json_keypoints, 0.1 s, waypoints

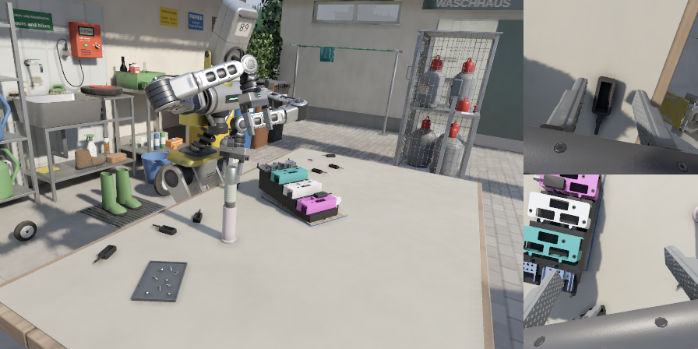R 385 -241 288, 34 0 -94, 0 -100 0, 110. L 218 -155 59, 2 -25 -97, -100 -8 -1, 50. Base. Camera 960 -1260 526, -46 83 -32, 86 50 7
{"right": {"points": [344.5, -241.0, 400.9, 384.8, -175.9, 287.9, 385.1, -305.9, 287.9]}, "left": {"points": [214.9, -124.5, 175.1, 183.0, -157.2, 58.7, 252.7, -151.8, 59.1]}, "base": [0.0, 0.0, 0.000]}

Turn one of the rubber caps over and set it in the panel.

{"right": {"points": [345.0, -240.8, 401.1, 384.7, -175.7, 287.9, 385.5, -305.7, 288.0]}, "left": {"points": [214.5, -123.9, 176.2, 185.5, -156.8, 59.8, 250.3, -151.2, 60.3]}, "base": [0.3, 0.0, 0.000]}
